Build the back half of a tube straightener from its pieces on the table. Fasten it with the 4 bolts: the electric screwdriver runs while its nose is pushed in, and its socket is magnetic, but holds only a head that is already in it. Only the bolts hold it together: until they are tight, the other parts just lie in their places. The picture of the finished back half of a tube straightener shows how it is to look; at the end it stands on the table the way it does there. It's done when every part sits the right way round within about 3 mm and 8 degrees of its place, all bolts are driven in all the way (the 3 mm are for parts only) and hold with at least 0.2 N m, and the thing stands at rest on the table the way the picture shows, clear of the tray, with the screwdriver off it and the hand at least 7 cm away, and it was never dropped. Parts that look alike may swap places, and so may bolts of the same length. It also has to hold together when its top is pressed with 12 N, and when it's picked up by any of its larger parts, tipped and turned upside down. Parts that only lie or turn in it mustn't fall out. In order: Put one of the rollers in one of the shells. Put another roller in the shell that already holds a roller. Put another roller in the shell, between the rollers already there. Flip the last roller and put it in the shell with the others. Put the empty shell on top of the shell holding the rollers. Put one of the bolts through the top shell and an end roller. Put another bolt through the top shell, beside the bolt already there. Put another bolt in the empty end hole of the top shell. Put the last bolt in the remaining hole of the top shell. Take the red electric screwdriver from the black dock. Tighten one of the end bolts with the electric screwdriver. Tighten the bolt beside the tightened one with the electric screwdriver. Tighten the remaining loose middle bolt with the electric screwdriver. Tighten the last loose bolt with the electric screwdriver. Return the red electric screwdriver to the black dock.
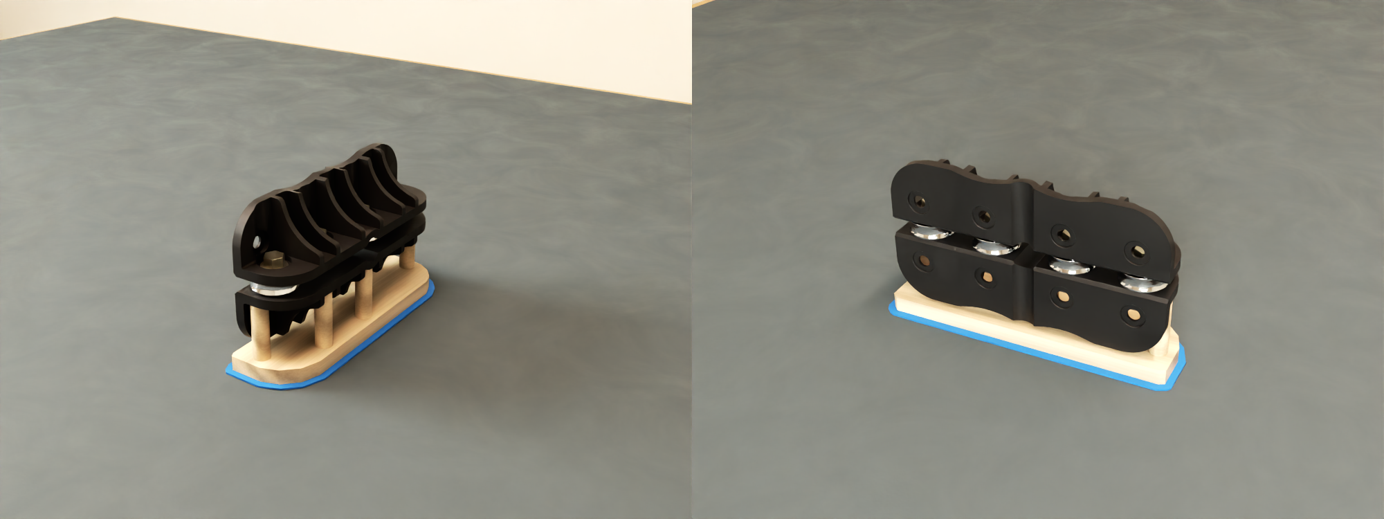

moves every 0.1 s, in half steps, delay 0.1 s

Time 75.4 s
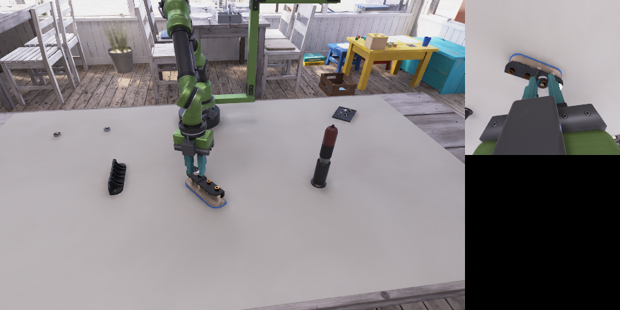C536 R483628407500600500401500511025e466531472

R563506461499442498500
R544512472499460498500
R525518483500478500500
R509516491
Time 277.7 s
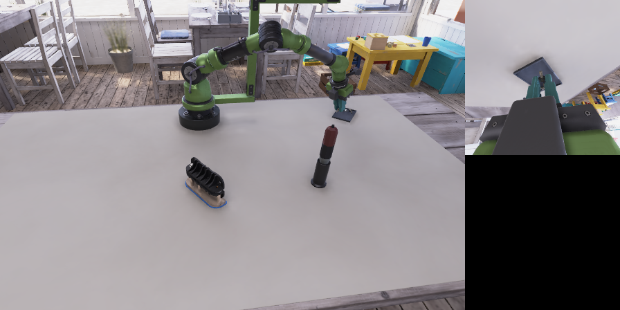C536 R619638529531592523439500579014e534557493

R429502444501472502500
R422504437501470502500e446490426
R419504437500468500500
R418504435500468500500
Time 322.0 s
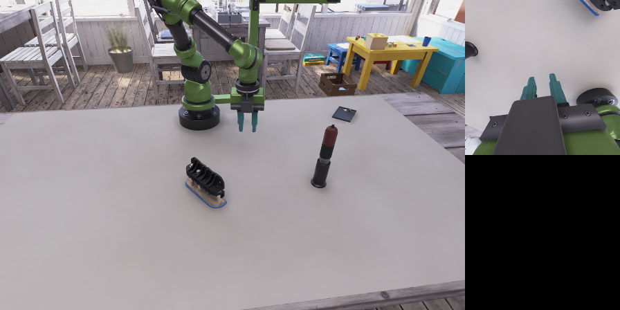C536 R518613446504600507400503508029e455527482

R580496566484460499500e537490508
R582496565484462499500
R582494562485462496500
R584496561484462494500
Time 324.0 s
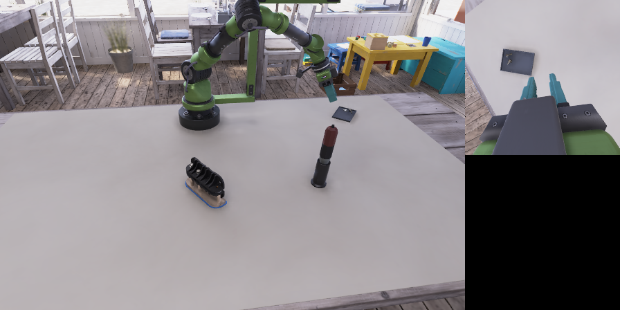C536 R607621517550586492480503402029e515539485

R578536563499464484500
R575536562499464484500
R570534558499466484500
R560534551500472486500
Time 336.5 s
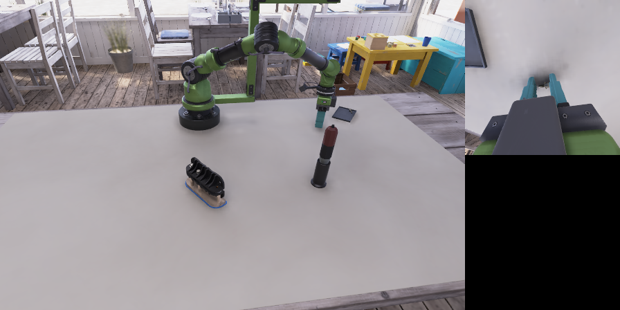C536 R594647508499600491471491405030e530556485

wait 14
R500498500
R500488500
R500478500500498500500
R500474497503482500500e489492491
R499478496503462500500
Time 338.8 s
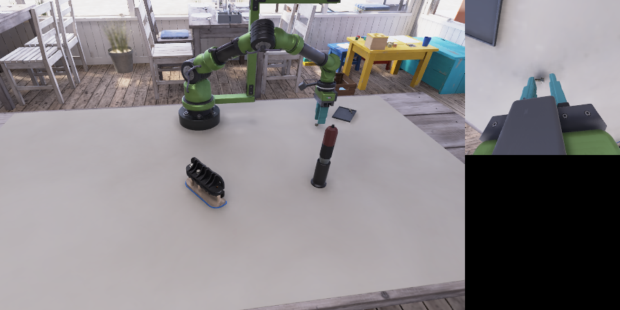C536 R593641507502600494519493402030e526554481

R497500492504408502500
R495500493502408503500
R494500492503408505500
R494500492503412505500e495514482
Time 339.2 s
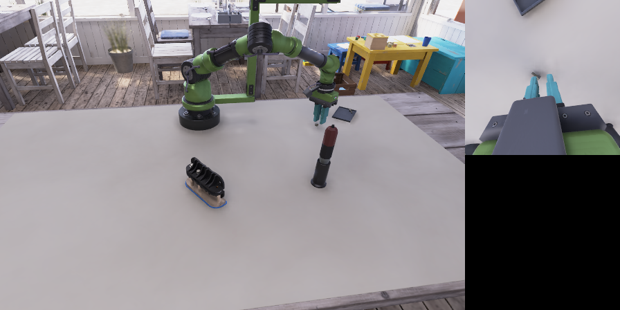C536 R592641506503600498571496429020e524555478

R494502492501422504500
R494504495500434503500
R497512495501452502500
R498518497501468502500
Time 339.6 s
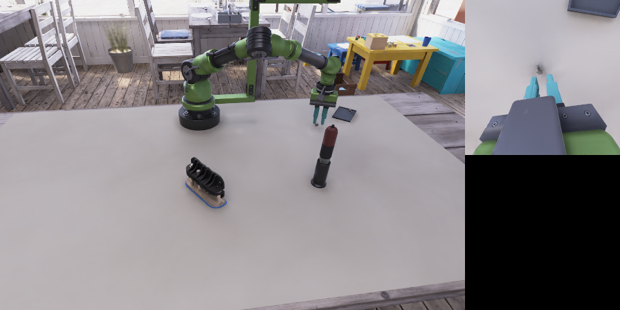C536 R591641504501600500599499484020e524557475

R500518497
R500514500500496500500
R500510500
R500508500
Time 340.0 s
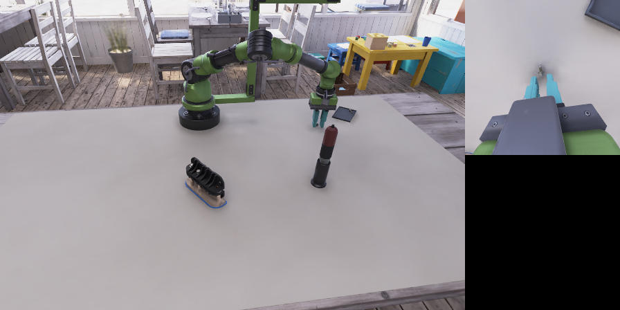C536 R591645504500600501600500494020e525559475

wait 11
R500500500500500500481
hold
hold
hold
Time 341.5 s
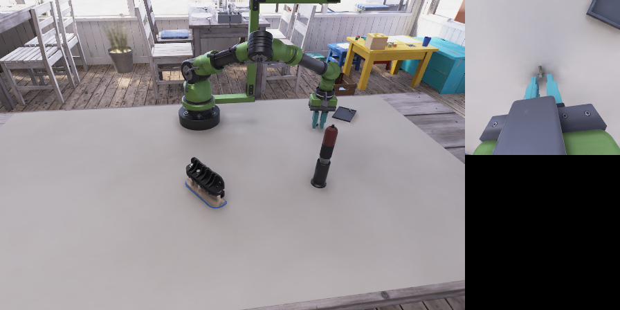C536 R591646504500600501600500494020e525559475

hold
hold
hold
hold
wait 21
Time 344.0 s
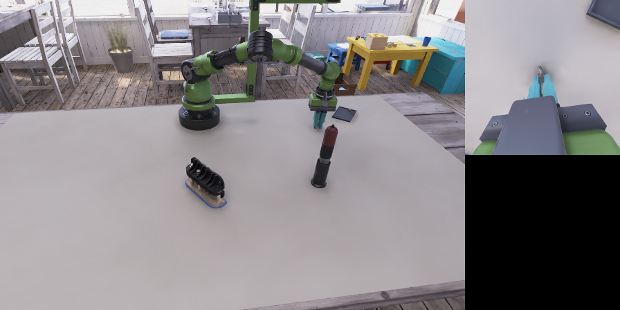C536 R591646504500600501600500494009e525559475

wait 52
R500496500
R500484500
R495474496496502501500
R484472484490510502500
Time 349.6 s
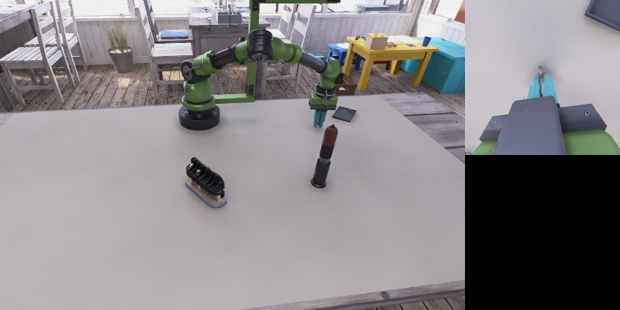C536 R591643504500600500600500494009e524558475

R468478468482520505500e482470505
R451486454473530507500
R438494443467536508500
R433496435462540512500
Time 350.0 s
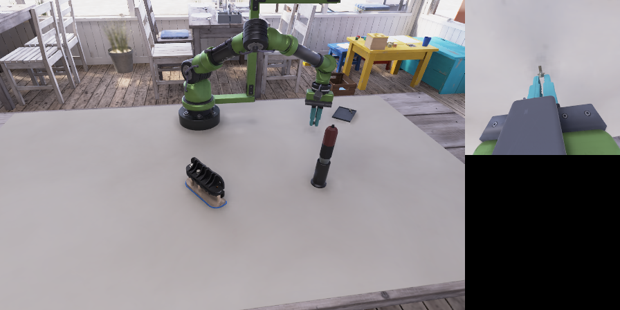C536 R581639494494598482596501473009e520549477

R429496433461544517500
R424494433462544519500
R421494436464542522500e502492513
R423494439466542524500
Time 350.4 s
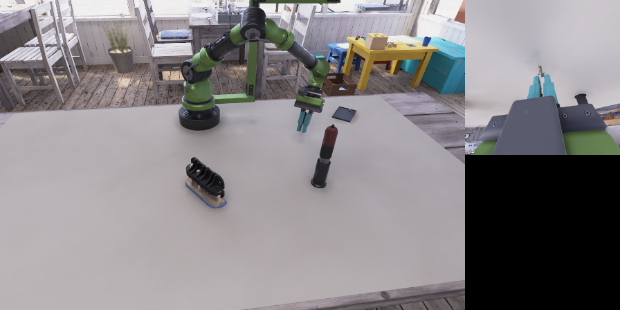C536 R565638480472588462583502444009e519545482

R426494442469542526500
R427494444472542527500
R426494447475540530500
R427492448477538530500
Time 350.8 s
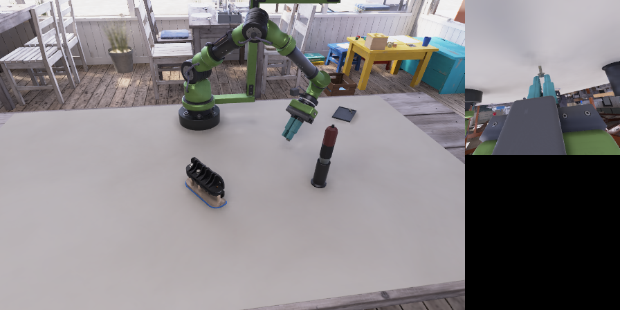C536 R551637469447573457564502423009e521546483

R430490449480538531500
R431492450481538533500e516532484
R435492453484536533500
R440494456487536531500
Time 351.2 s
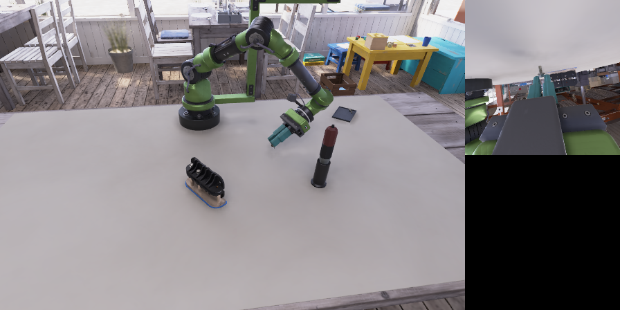C536 R536636459421552467540502408009e524551482

R448496463491532528500
R455502470491526526500
R465508478494520519500
R480514485496512512500
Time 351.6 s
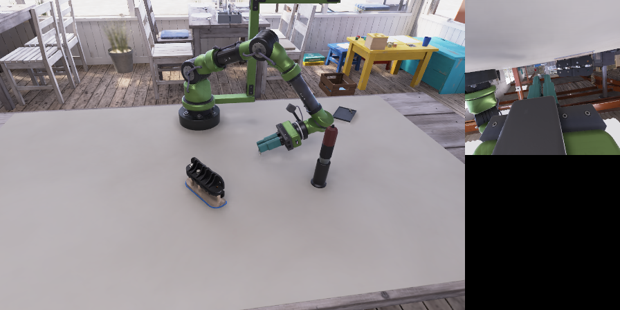C536 R525635451407533483518501402009e528559479

R490516492499506506500
hold
R500504500
hold
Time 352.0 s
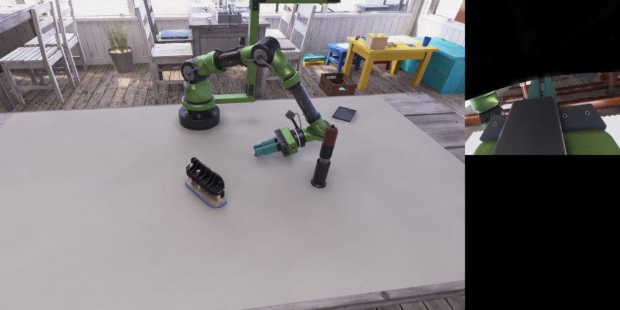C536 R523638450405529487514500401009e529564477

hold
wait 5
R500504500
R500506500
R499506498
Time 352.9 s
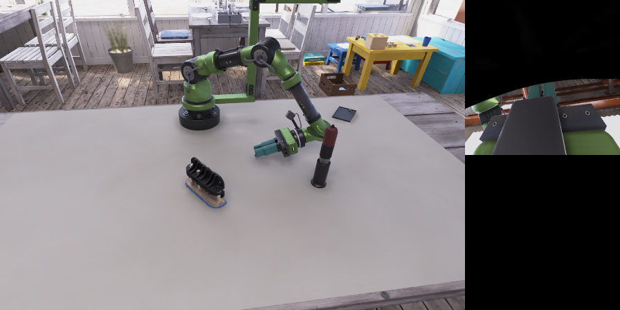C536 R523639450405529487514500401009e529564477

R499504498
R500504500
R500504500
R500504500
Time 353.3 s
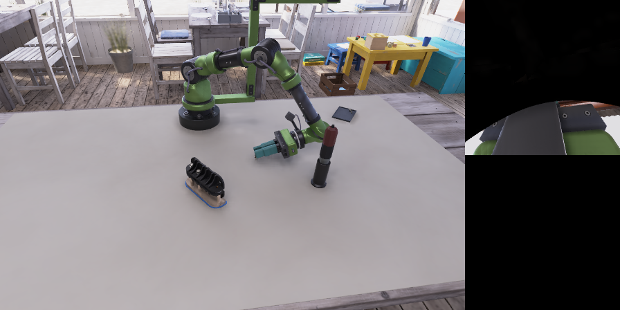C536 R523639450405529487514500401009e530565477

hold
R500500500
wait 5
R500500500500500500515
R500500500500500500510
hold
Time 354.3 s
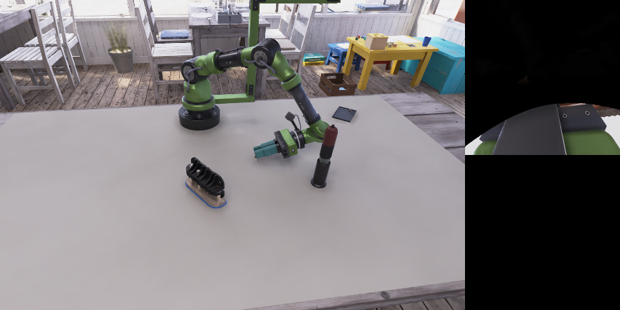C536 R523639450405529487514501401009e530565477

hold
hold
hold
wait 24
R500492500499500498500
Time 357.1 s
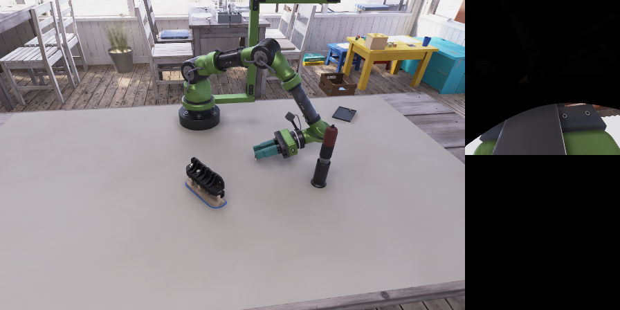C536 R523639450405529487514500401019e530565477

R500482500499500496500
R500482500502500486500
R502490499503500476500
R503498500505502465500
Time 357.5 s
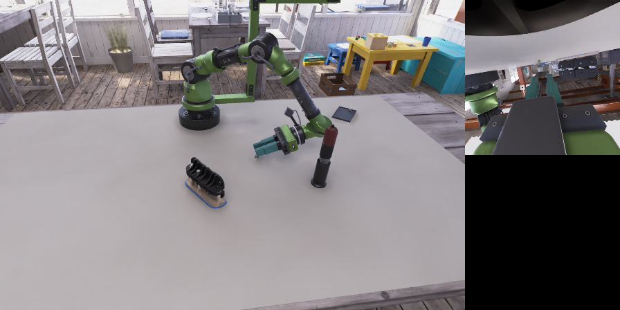C536 R523636449409539487514500401019e525558476

R503504500506502459500
R504508499507500454500
R507508500506500452500
R508506501507502451500
